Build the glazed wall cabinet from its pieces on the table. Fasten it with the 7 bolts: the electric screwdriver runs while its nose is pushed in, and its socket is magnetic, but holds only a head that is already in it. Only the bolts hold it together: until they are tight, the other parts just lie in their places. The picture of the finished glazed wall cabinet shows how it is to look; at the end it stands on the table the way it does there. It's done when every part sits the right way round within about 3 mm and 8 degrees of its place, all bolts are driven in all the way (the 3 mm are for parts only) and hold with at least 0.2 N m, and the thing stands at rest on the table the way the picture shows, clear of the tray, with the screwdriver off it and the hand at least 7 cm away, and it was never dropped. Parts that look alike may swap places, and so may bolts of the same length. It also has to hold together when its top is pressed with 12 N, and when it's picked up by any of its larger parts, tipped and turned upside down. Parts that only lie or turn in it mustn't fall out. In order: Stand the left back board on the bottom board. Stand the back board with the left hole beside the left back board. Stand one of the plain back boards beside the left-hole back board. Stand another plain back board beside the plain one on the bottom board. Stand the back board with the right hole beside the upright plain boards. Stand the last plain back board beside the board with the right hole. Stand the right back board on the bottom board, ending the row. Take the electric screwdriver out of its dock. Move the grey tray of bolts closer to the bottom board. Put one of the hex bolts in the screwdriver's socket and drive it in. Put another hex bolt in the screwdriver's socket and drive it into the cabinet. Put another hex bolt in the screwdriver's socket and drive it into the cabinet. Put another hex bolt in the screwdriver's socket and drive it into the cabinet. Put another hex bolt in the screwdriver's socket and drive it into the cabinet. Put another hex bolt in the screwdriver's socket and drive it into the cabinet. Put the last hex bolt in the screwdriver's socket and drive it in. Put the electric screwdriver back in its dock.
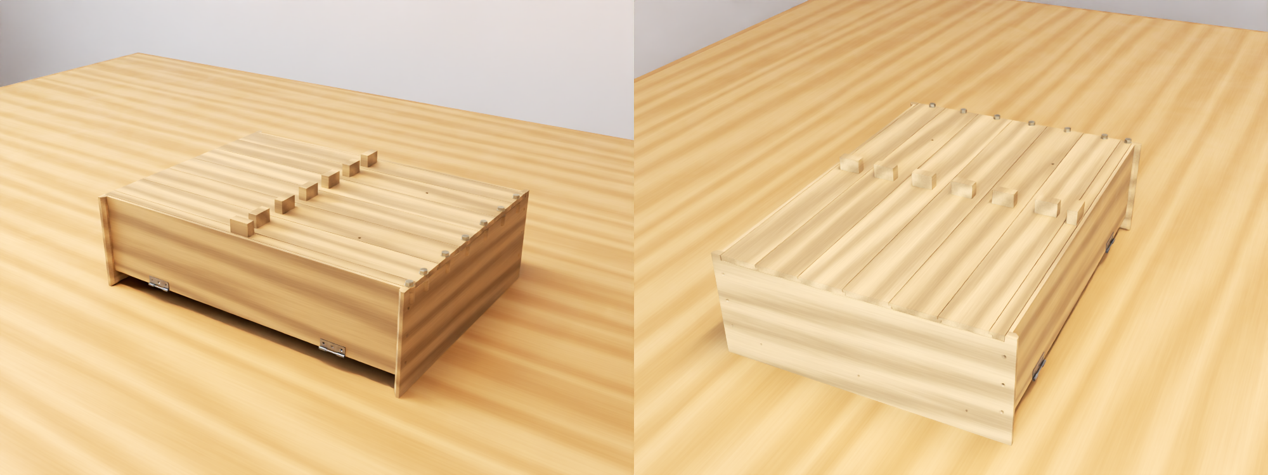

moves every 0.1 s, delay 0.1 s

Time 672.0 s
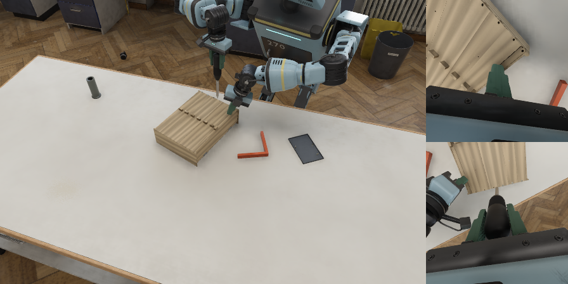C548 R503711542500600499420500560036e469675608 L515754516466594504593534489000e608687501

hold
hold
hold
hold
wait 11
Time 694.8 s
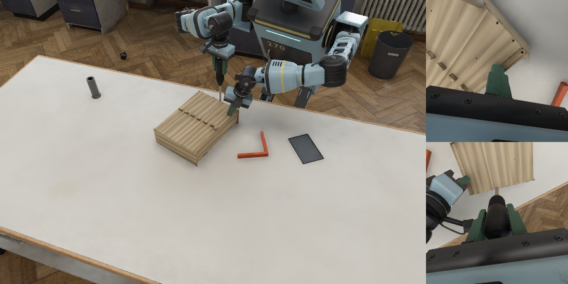C548 R506716540499600499420500560036e470692600 L515756516466594504593534489000e608689500

R500492500 Le500501500
R500490500e501486503
R500491501 L501501500
R499487500e502485503 L501498500
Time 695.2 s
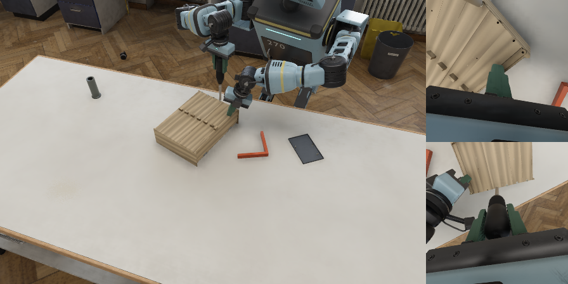C548 R506714540500600500420500560036e470688601 L515756516466594504593534489000e608689500

R500487500 L501493500
R501484500e504485502 L501486500
R506480496498497498500e505479502 L508480497499502500500e508486499
R512479490496493495500e507478502 L523484493498505498514
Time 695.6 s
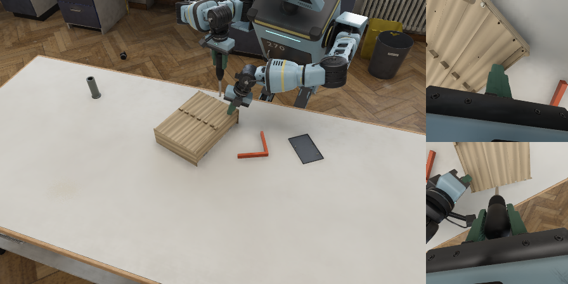C548 R506709540500600499420500560036e471682602 L515753516466594504593534489000e609689500

R519478483492488492500e507483498 L535489488497508497506
R526485478490483489500 L546503486497510495507
R528487475488482488500 L549507484496511495500
R527491477489484489500e505508489 L551511484496512494500e538500491
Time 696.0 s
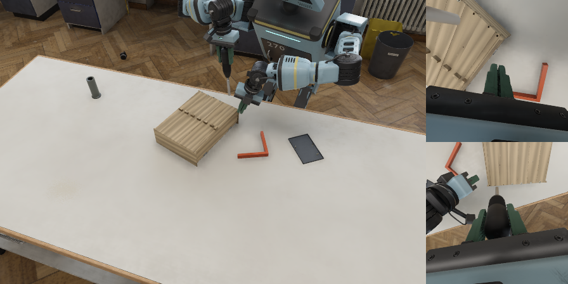C548 R514700533512599490412516544036e473676601 L529749511471596504593529478004e621684496

R523490480490486491500 L550509485496512494500
R518491484491489493500 L551509485497512494504
R513494488493492495500 L551510484497512494500
R509496492495495497500 L551510482497512494500e539502499
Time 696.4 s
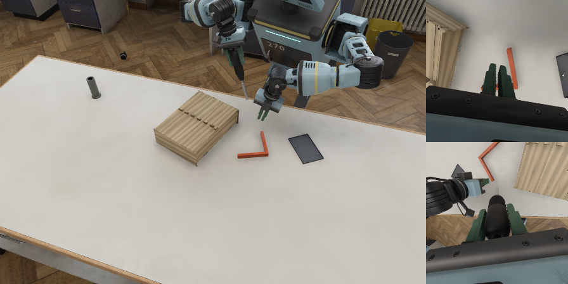C548 R524697524529593480408533521036e476679596 L552754505479598503589520459006e638685493

R506497495496496498500 L550510482497512494500
R504497497 L550510483498512494503
R502500499499499499500 L550511484498511494500
R502497499499499499500 L549509483498512494500
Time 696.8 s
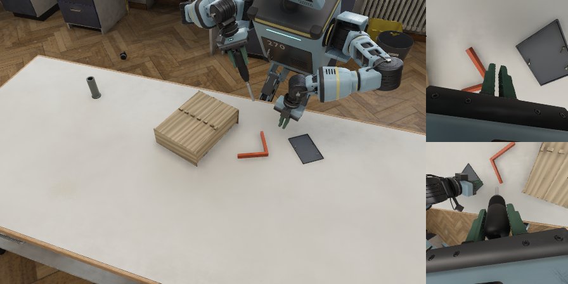C548 R527696521534591477408537513036e476680595 L574758497488599502581511443008e656687493

L548508484498512494500e535504509
L547508485499511494500
L540509487499509495500
L530510490499507496500
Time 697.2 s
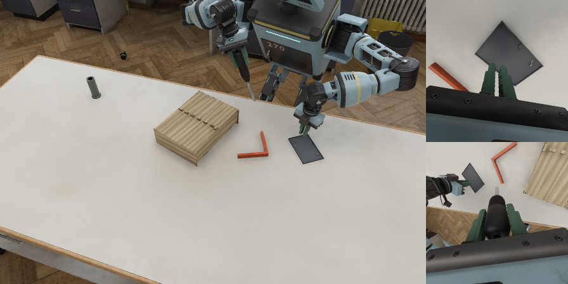C548 R528696521535591476408538512036e476681594 L595762490497600501571503429008e672690497

L518513495500505497500
L508513498
L502511500
L500508500
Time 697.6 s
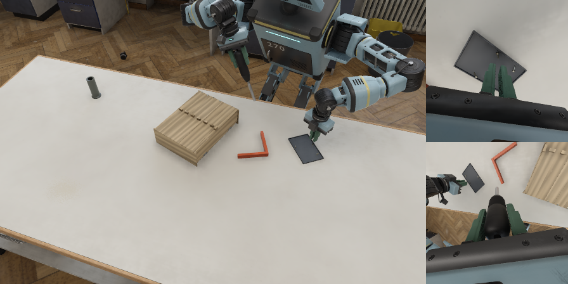C548 R528695521535591476408538512036e476681594 L604767487501600500565500424008e678693499

L499505500
L499503500
hold
hold
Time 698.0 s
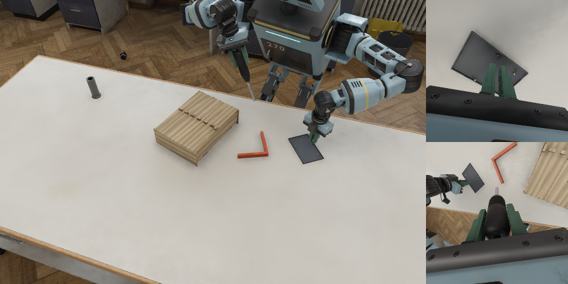C548 R528695521535591476408538512036e476681594 L604770487501600500565500424008e677694499

hold
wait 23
L501506500500501500500e499498500
L501513500
R500499500 L500516500500501500500
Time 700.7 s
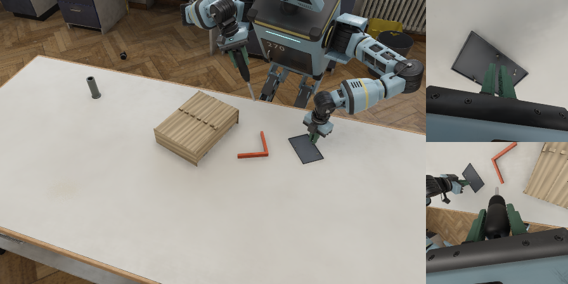C548 R528695521535591476408538512036e476681594 L604771487501600500565500424008e677694499

L500515500500502500500
L500511500
L501508501
L501505500
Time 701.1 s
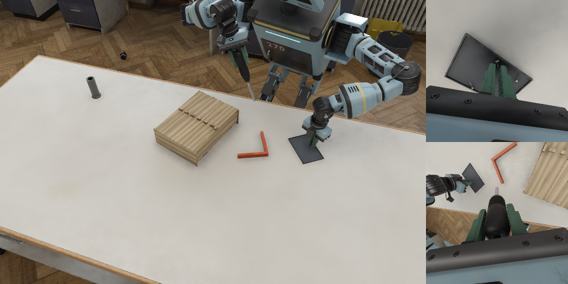C548 R528695521535591476408538512036e476681594 L604777487501600500563500422008e676696498

L500503500
hold
L499501500
L500501500500500500492
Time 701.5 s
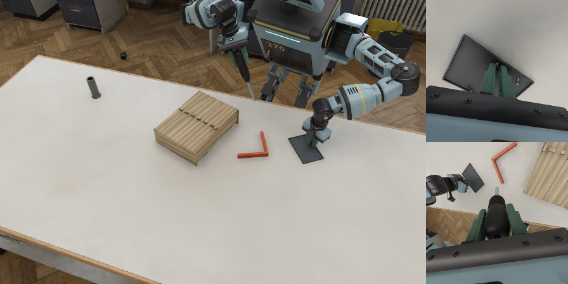C548 R528695521535591476408538512036e476681594 L605779487501600500563500422008e676697498

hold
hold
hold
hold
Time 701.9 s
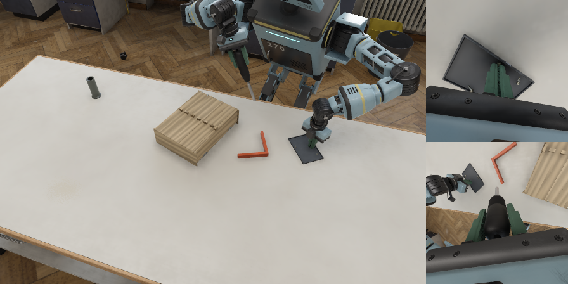C548 R528695521535591476408538512036e476681594 L604779487501600500563500422001e676697498

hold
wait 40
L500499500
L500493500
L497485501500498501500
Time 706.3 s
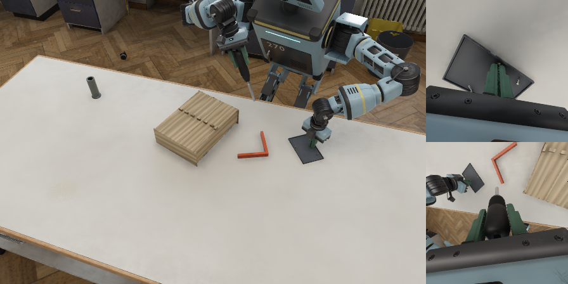C548 R528695521535591476408538512036e476681594 L605778487501600500563500423001e676697498

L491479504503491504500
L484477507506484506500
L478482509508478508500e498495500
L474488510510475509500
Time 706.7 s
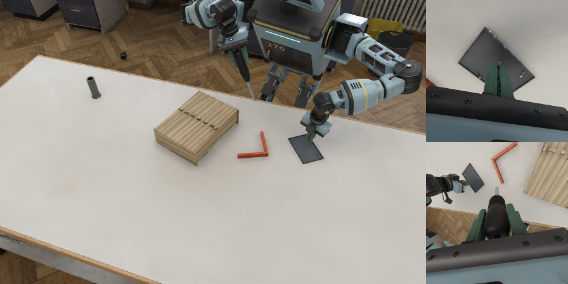C548 R528695521535591476408538512036e476681594 L599769489493600505575509435002e677695498

L473489509512474509500
L473489509513474509500
L473490509514474508500
L472490510515474507500e494500498
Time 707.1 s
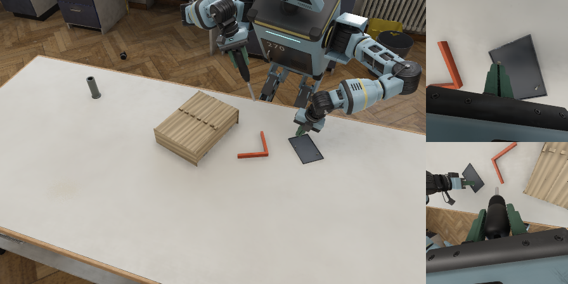C548 R528695521535591476408538512036e476681594 L588765493476596517592528472001e675695498

L472489511516475506500
L472488511517476506500
L474489510518477505500
L473486510519477504500
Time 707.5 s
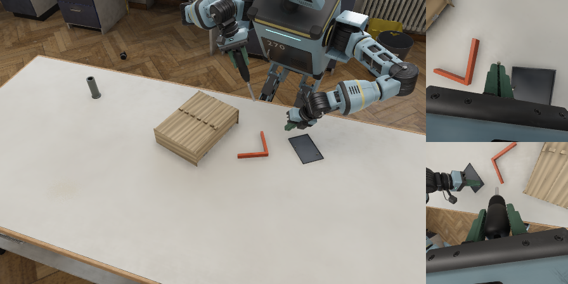C548 R527696521535591476408538512036e476680595 L575760498459587528591537516001e672696496

L474486511520478503500e492500497
L474486510521479503500
L474486510522480502500
L475487510522482502500
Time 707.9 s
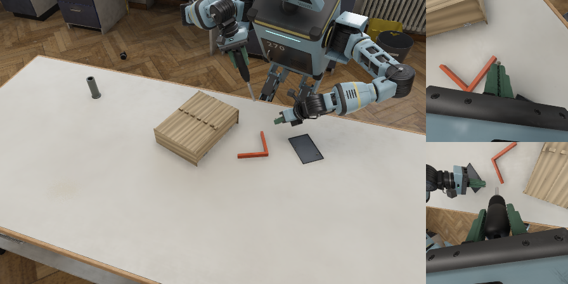C548 R527695521535591476408538512036e476681594 L564754502445575537578529556001e669697495

L478489508520484501500
R501502500 L482490506518487501500
R503507499 L486492505514491500500
R505512498499500499500 L489494504511493500500
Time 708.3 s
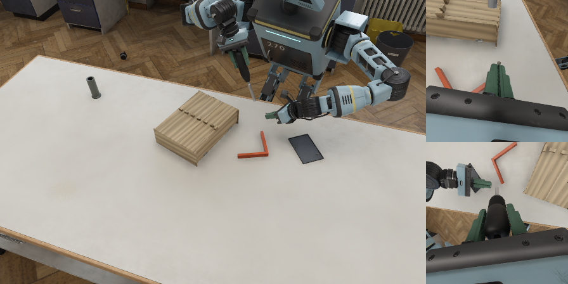C548 R528696521534591476408538512036e476681594 L554749506435562544563510577001e665699494

R506514497 L492496503508495500500
R505514496 L495498503505497500500
R506514497e501504498 L497498502503498500500
R505512498 L498499501502498501500e499497500
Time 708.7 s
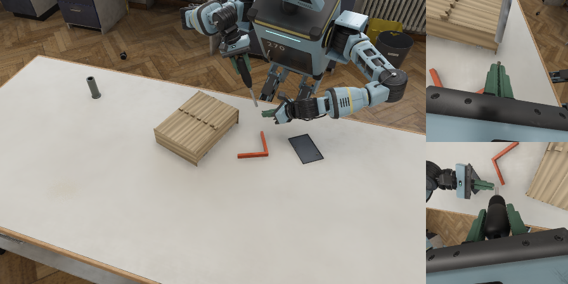C548 R530703519535590475409539512036e476684594 L551748507432557546557501582001e663701494

R503507499e500503499 L499499501
R502502499 L498498500501500500500
R502506500
L499498500
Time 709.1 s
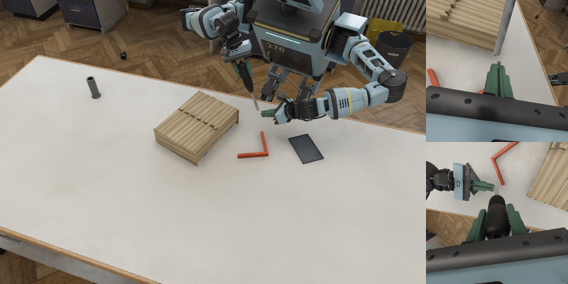C548 R532707518535590476409539512036e476686593 L551748507432556547556500583001e663701493

R501500500
hold
hold
hold
hold
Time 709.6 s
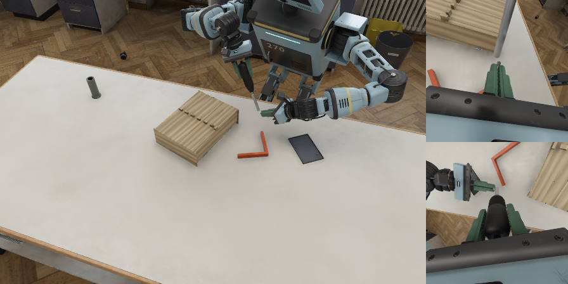C548 R532707518535590475409539512036e476686593 L550747508432556547556500583001e663701493

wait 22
R500499500500498500500
R501499500498494501500
R503499500496490503500
R504498499494485504500
R505497499493481505500
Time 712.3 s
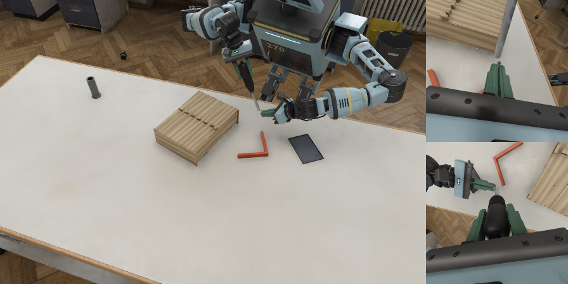C548 R533707518535590476407537503036e476687592 L550748508432556547556500583001e663701493

R505497500492479505500
R504498500493483504500
R502499500496491503500 L500499500
R501499500499497501500
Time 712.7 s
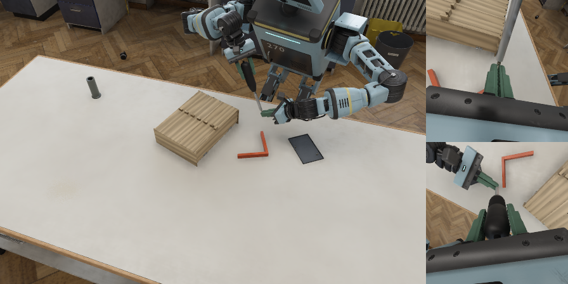C548 R535706518535590476408529473036e478688591 L550747508432556547556500583001e663701493

R501499500500499500500
hold
R500500500
R500500500
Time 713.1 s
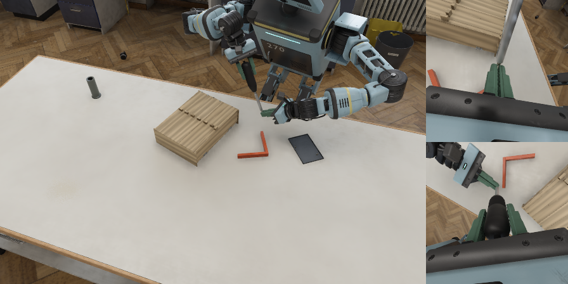C548 R535706518535591477409527470036e478688590 L550747507432556547556500583001e663701493

R500501500
R501501500
R501501500501502499500
R500500500503507498500
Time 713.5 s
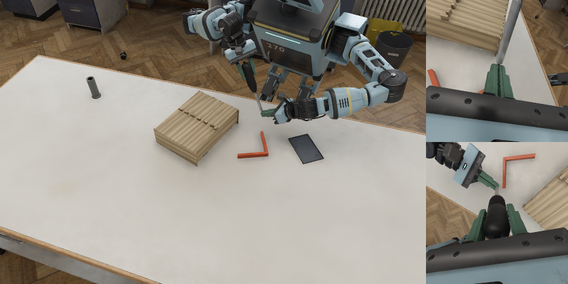C548 R535707518535591476409528470036e478688590 L551747507432556547556500583001e663701493

R500500500506516496500e500495502
R501500500509522494500
R501500500509525494500
R501499500509525494500
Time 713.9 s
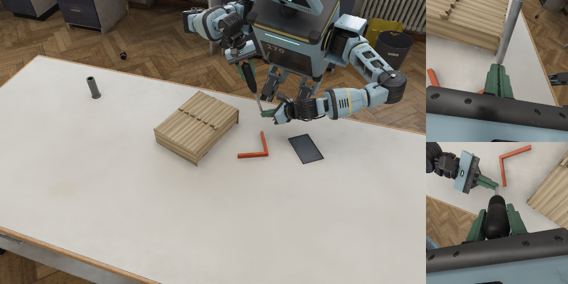C548 R535707518535591477407535493036e478687591 L551748508432556547556499583001e663702493

R500501500510525493500
R499501500507519495500
R500501500501504499500
R500501500499498501500
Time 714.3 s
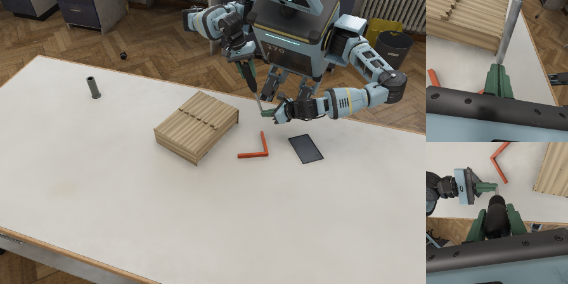C548 R535707518535591476414541529036e478686591 L551748507432556547556500583001e663702493

R500500500503508498500e500495501
R500500500508520495500
R501500500510525494500
R501501500510525494500
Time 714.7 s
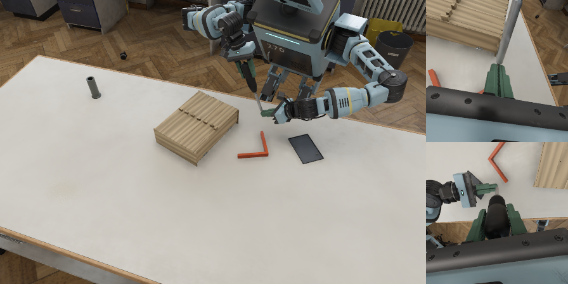C548 R535707518535591476420542542036e478684592 L550747507432556546556500583001e663701493

R501499500509524494500
R500499501509525494500
R500499500509525493500e500493503
R500499500507518495500
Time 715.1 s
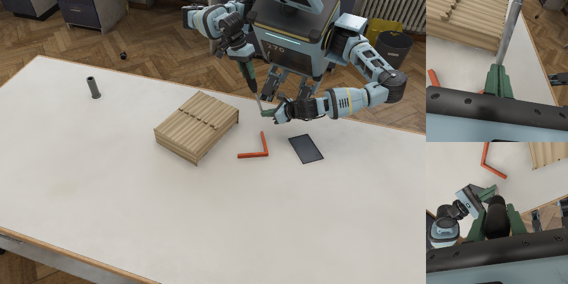C548 R535707518535591476446540574036e478683592 L550747507432556547556500583001e663701493

R500499500501503499500
R500499500496491502500
R500499500495487503500
R500499500496489503500
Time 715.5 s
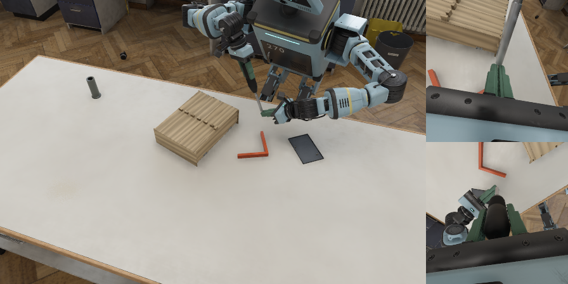C548 R535707518535591476454539580036e478682593 L550747507432556547556500583001e663701493

R500499500497493502500
R500499501
hold
R500498500500499500500
